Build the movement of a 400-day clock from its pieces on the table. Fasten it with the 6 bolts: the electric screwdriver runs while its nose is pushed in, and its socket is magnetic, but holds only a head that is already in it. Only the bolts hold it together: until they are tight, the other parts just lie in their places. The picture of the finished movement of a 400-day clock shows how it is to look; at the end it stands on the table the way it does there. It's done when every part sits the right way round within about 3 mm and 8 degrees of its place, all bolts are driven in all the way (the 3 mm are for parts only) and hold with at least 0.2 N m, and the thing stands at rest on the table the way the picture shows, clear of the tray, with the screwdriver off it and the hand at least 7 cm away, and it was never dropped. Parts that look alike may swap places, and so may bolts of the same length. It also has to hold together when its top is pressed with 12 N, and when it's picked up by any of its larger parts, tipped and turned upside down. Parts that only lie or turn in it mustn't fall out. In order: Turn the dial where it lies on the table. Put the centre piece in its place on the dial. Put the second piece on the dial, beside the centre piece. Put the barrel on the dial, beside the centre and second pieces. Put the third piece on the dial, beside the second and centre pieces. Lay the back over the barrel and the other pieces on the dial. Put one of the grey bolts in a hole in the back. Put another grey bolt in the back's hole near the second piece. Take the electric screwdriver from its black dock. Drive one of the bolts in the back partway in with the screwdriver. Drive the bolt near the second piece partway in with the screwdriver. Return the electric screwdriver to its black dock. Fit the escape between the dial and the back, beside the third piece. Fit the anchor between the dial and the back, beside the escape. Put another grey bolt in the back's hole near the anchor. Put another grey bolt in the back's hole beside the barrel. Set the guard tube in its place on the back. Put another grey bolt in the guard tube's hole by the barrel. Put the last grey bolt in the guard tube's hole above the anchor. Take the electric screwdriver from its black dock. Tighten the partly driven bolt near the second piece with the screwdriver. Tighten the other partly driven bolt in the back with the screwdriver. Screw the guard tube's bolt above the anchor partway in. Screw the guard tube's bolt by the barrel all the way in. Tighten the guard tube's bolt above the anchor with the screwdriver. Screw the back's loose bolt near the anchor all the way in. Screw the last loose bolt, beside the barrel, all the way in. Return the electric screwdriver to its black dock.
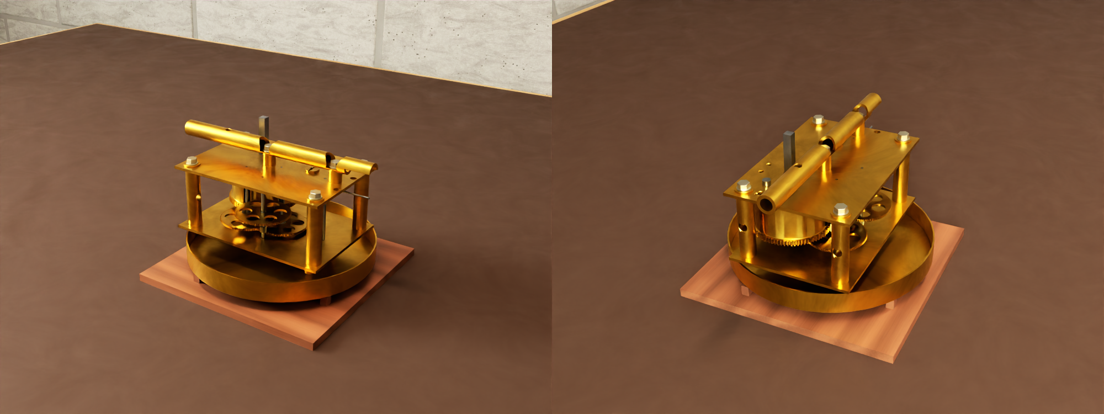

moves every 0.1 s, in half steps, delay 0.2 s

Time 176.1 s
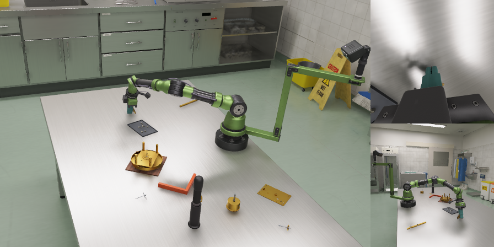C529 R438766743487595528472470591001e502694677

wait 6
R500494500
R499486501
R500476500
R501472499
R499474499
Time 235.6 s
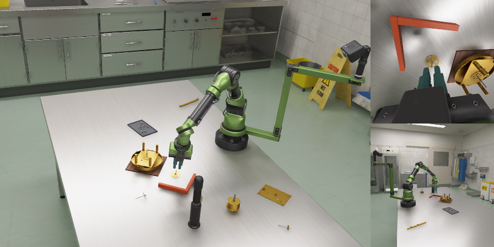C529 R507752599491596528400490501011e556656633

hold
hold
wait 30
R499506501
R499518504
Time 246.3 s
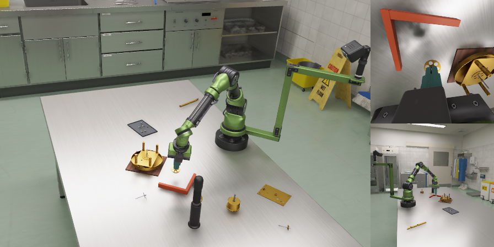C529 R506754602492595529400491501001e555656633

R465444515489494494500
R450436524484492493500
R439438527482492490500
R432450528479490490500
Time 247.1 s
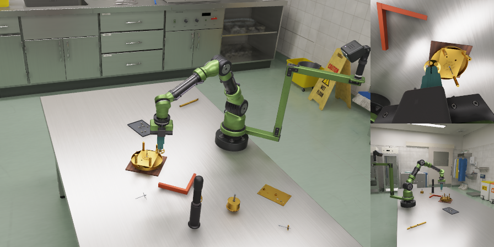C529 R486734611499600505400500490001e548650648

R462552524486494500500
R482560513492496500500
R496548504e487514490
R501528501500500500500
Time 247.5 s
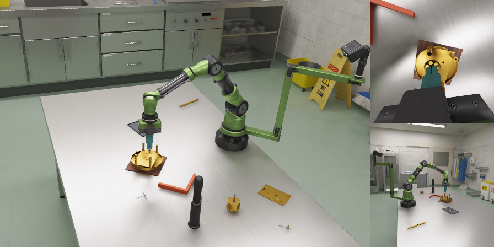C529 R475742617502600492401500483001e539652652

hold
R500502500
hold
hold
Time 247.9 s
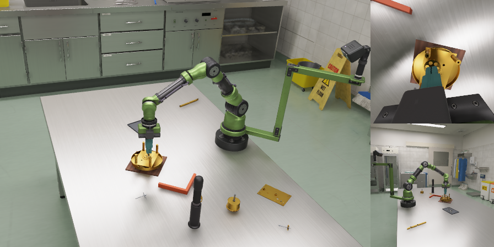C529 R475747617502600492401500483001e537654651

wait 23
R500504500
R500512500
R500516500
R500514500
R499512501
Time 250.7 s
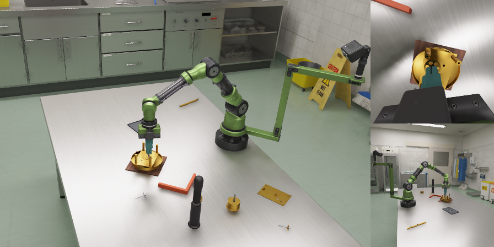C529 R475748617501600492401500483001e537655651

R499512504
R500508506
hold
R499500501
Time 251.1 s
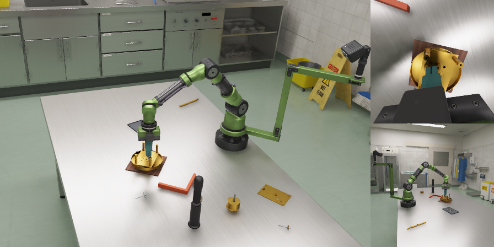C529 R475751617502600492401500483001e536656650

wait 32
R499500501
hold
hold
hold
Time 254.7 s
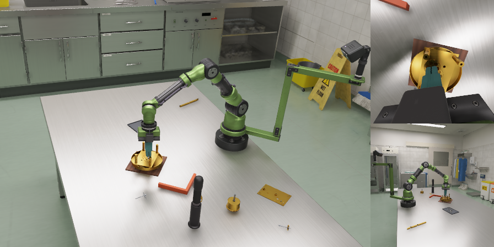C529 R475751618502600492401500483001e535656650

hold
hold
hold
hold
hold
R501500501
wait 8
R500502500
R500504500
R501506501
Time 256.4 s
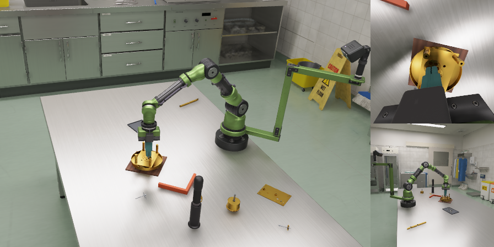C529 R475751618502600492401500483001e535655650

hold
hold
hold
hold
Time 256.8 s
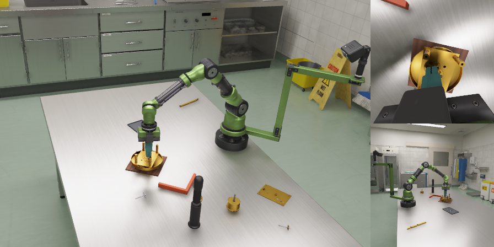C529 R475752618501600491401500483001e535656650

hold
Re493500510
hold
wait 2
R501502499500500497500
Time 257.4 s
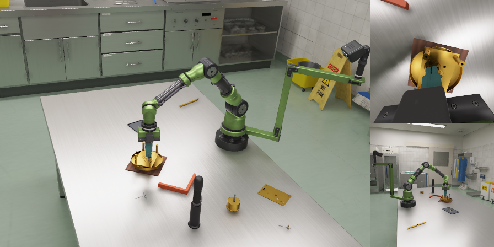C529 R475752618501600491401500483001e534655652

R501500499
hold
R504500499499500499500
hold
R501502499
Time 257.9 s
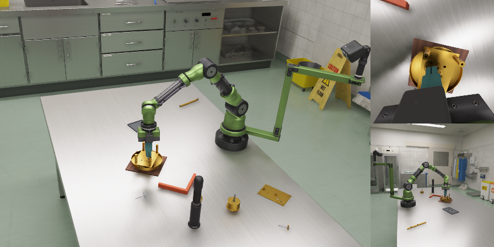C529 R475752618502600491401501483001e534656652

hold
hold
R501504499
hold
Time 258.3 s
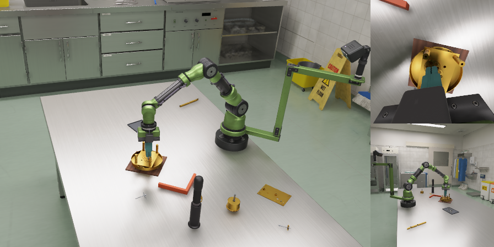C529 R475752618502600491401501483001e534656652

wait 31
R501504499500500500514
R501504499500500500507
hold
hold
hold
hold
hold
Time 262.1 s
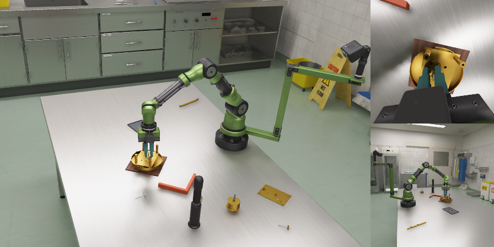C529 R475753618503600491401501483015e534656652

hold
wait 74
R500492500
R501480501
R501470501
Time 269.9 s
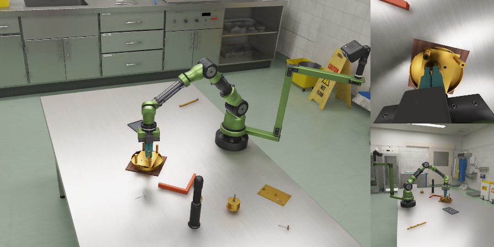C529 R475753618503600491401501483006e534656652

R500464503
R507460490500496500500
R521462473500490500500
R541474451500484500500
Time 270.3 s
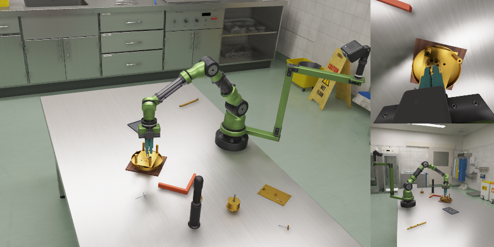C529 R475747618502600491401501483006e536654653

R558490437500480500500
R567498431500478500500
R571500429500476500510
R572500431500476500500
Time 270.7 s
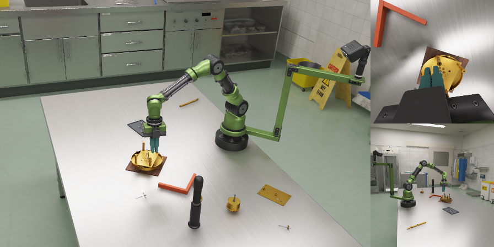C529 R483741609503600491404501472006e541651652

R574498432500476500500
R577496435500478500500
R581496437500478500500
R581496439500476500500
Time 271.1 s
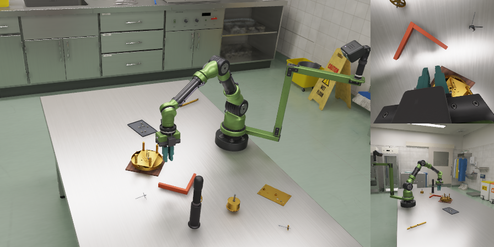C529 R499741594505600492410500456016e546650648

R581496439500476500500
R579496441500476500500
R581498442500478500500
R582498444500478500500
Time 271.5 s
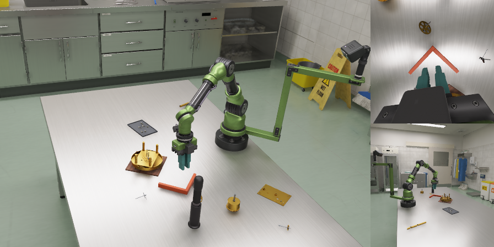C529 R517740580506600493420500441016e552650643

R584498448500476500500
R585500449500476500500
R585502452500478500500
R589500454500478500500
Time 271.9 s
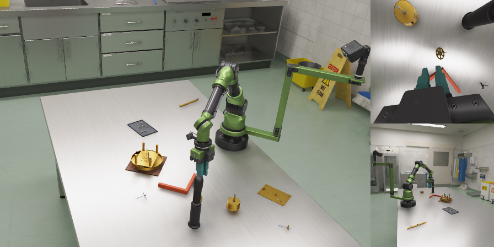C529 R535739568507600494431500427016e557652638

R589498456500476500500
R584502462499478499500
R572512471499482499500
R550522479499488501500
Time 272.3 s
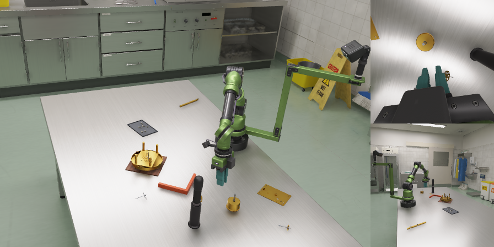C529 R554739558507600496445501416016e562655632

R523532489
R504526496
R500514500
hold
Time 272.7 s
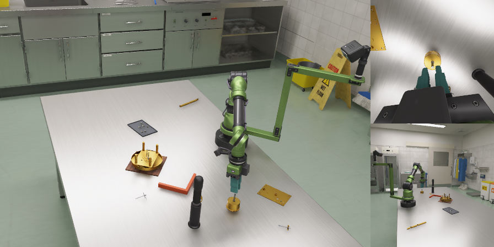C529 R565744553507600496453500412016e566658628

hold
hold
hold
hold
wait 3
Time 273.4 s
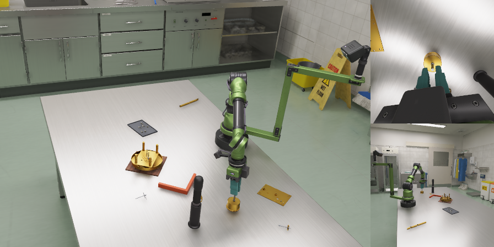C529 R565746553507600496453500412016e565658627

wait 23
R500502500500498500500
R499512499501492499500
R499522499500488497500
R501528499499492499500
R504528501500496500500
R503522500
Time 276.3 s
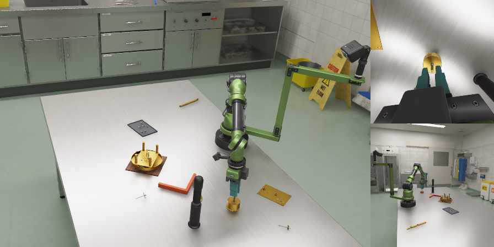C529 R565748553508600497458500409016e564659626

R501516499
hold
hold
hold
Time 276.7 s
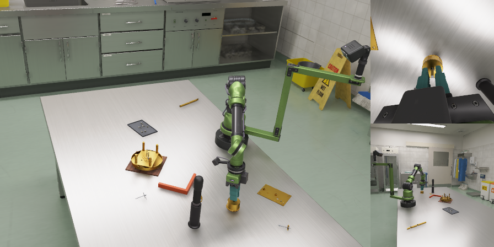C529 R565753553508600497459500409016e564661624

hold
hold
hold
hold
hold
R500500500500500500484
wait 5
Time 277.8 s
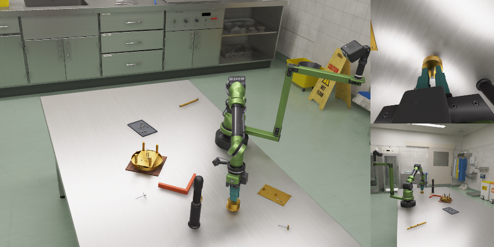C529 R565753553508600497459500409012e564661624

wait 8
R501496501
R501492501
R500480500
R500470500
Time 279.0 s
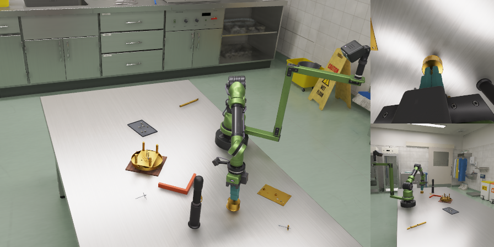C529 R566753553508600497459500409005e564661625

R500470500
R500476497
R500486497
hold
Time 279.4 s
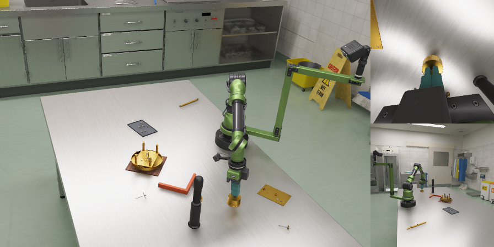C529 R566747553508600497459500409005e565659626

hold
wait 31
R499498501
R487496501500508500500
R472492503500518500500
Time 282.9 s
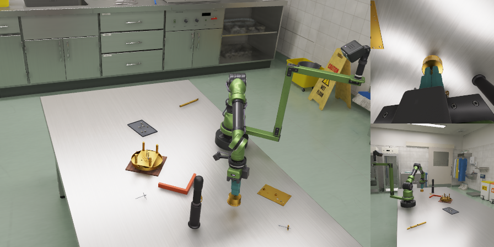C529 R566746553508600497459500409005e565659626

R452490506503532500500e497496506
R432488508503544500500
R424486511503552500500
R419484515503556500500
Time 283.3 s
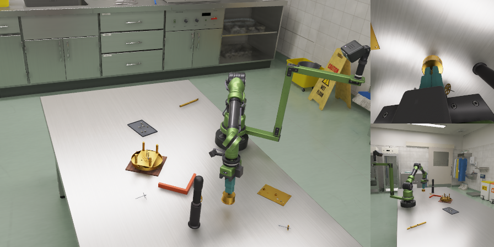C529 R558745554508600496444501417005e564659627

R422484521503556500500
R419484527503554500500
R419486529503554500500
R416484529503556500500
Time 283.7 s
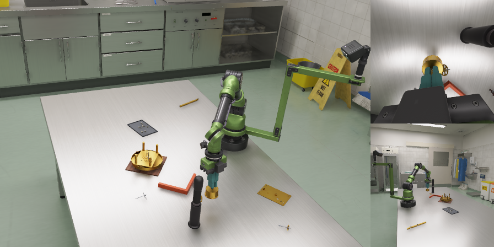C529 R541742558506600495415503448005e560658629

R418486534503556500500
R419492538503556500500
R422492541501556499500
R426488542501556499500
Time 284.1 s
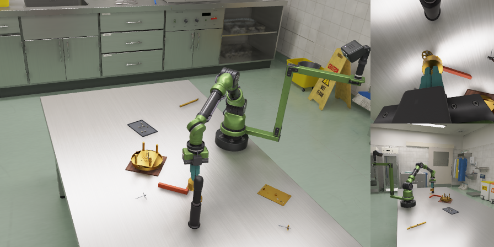C529 R522739565504600495401504487005e556657632

R431484544503556500500
R432484545503556500500
R432484548501556499500
R432484551501556499500
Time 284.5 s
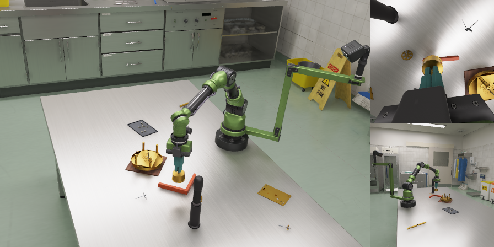C529 R506736574503600495405504530005e552656634

R435482554503556500500
R435482556503558500500
R436482558500556500500
R439484561501556499500
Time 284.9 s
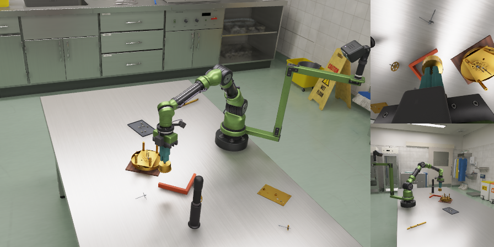C529 R492733585502600495426504567005e548656637

R442484563501556499500
R445486563501556499500
R446486568501556501500
R447486572503556500500
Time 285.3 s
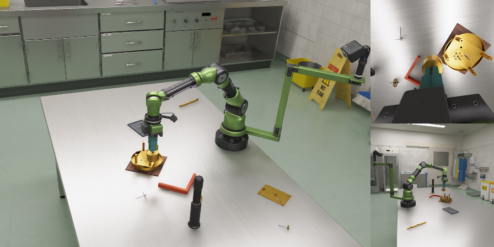C529 R478729599501600495461505592005e544656640

R452486573501556499500
R457490571500554500500
R469508554500544500500
R477528537500530500500
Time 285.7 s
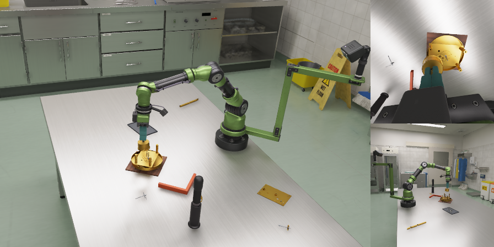C529 R467727614499600496503504600005e540657643

R489538520500516500500
R497534508
R500522500
hold
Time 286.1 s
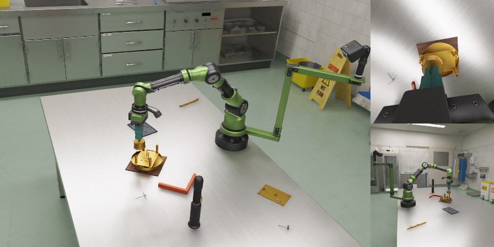C529 R463733621499600496523504597005e537658644

hold
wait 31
R500500500
R503506500
R504512499
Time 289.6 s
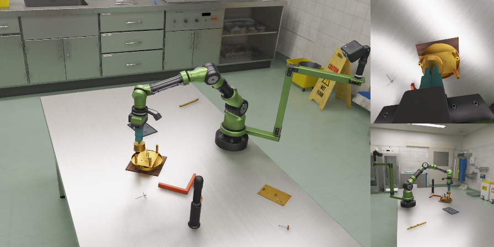C529 R463734621498600496522504597005e537659643

R506518494
R506520494501500499500e503508486
R504518496
R501516496
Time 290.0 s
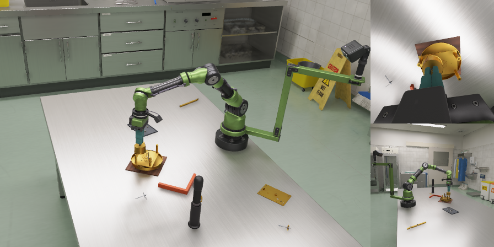C529 R464738621499600496522504597005e537659643

R503516497
R503514497
R503510497
R503508497
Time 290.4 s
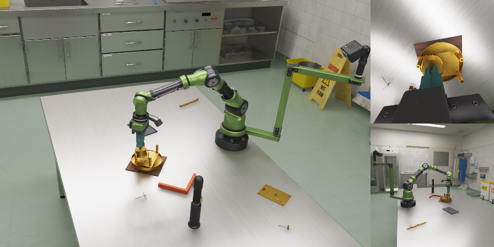C529 R465742620499600497523503597005e537661640

R503506497
R503504497
hold
hold
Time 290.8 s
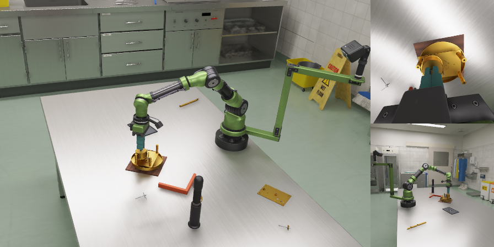C529 R465743619499600497522503597005e537661640

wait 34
R501500499
hold
hold
hold
hold
hold
hold
hold
hold
R500498500
hold
hold
hold
hold
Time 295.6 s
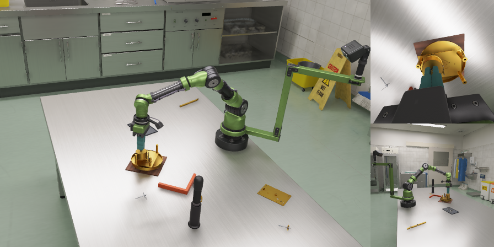C529 R466744619499600497522503597005e537661640

hold
hold
hold
hold
R500500500
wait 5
R500500500
hold
hold
hold
hold
R500500500
hold
R500502500
hold
hold
hold
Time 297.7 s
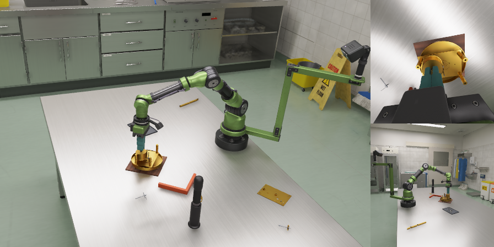C529 R466744619499600497522503597005e537661640

hold
hold
hold
Re496494513
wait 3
R500500500
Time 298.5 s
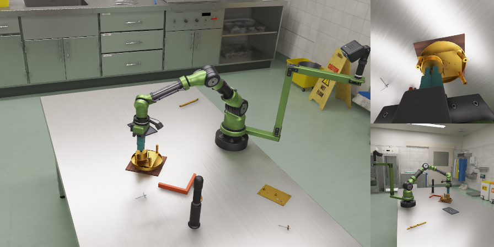C529 R466744619499600497522503597005e537660641

R500502500
hold
R501500501
hold
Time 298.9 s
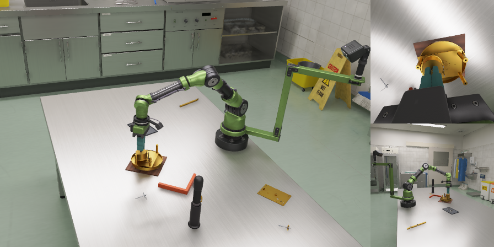C529 R466745619499600497522503597005e536660641

hold
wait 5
R501500499504500501500
R501500499506500503500
R501500496506498503500
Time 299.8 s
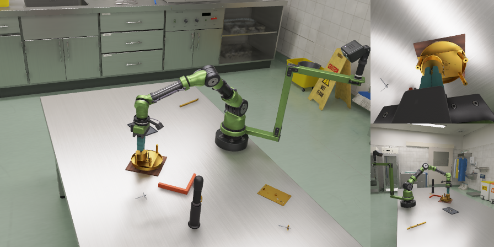C529 R466745619498600497523504597005e537660641

R503498497506500506500
R506498497506500511500
R504498499503500511500
R503498500
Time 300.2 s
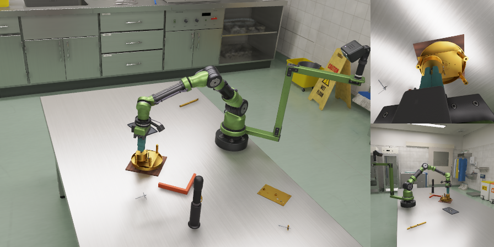C529 R466745618494600501522500597005e538660639

hold
R499500501
R499502501
R501502501
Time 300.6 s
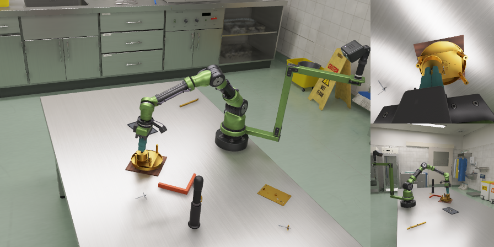C529 R467745618490600502522500597005e541659639

R501502501
hold
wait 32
R500502500503500500515
R500504500503500500506
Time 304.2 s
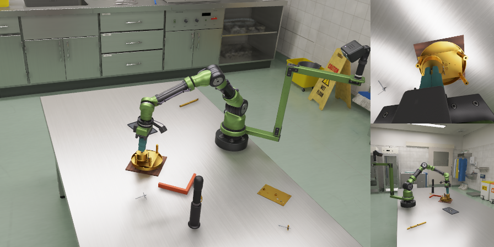C529 R467745618490600502522501597005e541659639

R500504500500500500500
hold
hold
R500498500
